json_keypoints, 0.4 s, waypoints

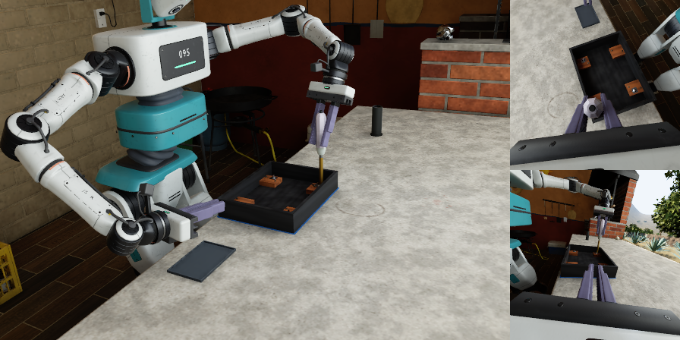R 414 -277 114, 21 97 -13, 98 -21 0, 9. L 516 105 166, -9 -42 -90, -98 21 0, 28. Base. Camera 1050 -1151 637, -48 80 -38, 87 49 -5
{"right": {"points": [389.6, -393.2, 130.0, 400.3, -273.9, 113.8, 428.3, -279.9, 113.8]}, "left": {"points": [527.0, 154.6, 274.5, 492.5, 109.6, 166.0, 539.5, 99.6, 165.9]}, "base": [0.0, 0.0, 0.000]}

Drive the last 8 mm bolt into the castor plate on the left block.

{"right": {"points": [389.9, -393.2, 129.8, 400.4, -273.9, 113.7, 429.0, -280.0, 113.7]}, "left": {"points": [526.8, 154.9, 269.4, 506.2, 106.7, 160.9, 525.8, 102.5, 160.9]}, "base": [0.0, -0.1, 0.000]}
